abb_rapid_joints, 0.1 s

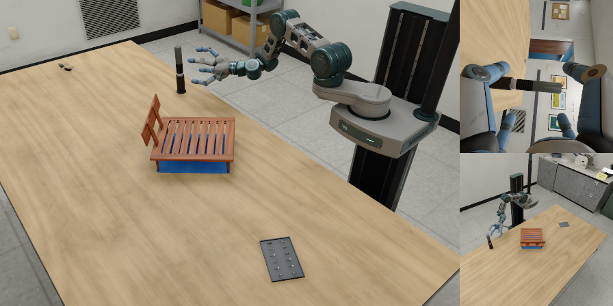R joints 65 31 69 94 -65 -47 -20, 297 -739 923, 53 -84 -6, -53 -39 76, 125, tips 0 -72 158, 72 0 158, 0 72 158, -72 0 157. Torso joints 589. Base. Camera 1326 658 1746, -52 -60 -61, -75 66 0
MoveAbsJ [65.4,30.7,69.0,94.0,-65.5,-47.1,-19.9], vmax, fine, tool0;
g_MoveTo 124.8;
Set_thumb [0.0,-72.0,157.5];
Set_index [72.1,0.0,157.7];
Set_middle [0.0,71.8,157.6];
Set_ring [-71.8,0.0,157.4];
Set_torso [589.2];
Set_base [0.0,0.0,0.0];

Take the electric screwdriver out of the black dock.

MoveAbsJ [64.8,29.5,73.5,86.2,-60.8,-52.2,-10.5], vmax, fine, tool0;
g_MoveTo 124.7;
Set_thumb [0.0,-71.7,157.4];
Set_index [71.9,0.0,157.5];
Set_middle [0.0,71.4,157.5];
Set_ring [-71.6,0.0,157.3];
Set_base [0.1,0.0,0.0];
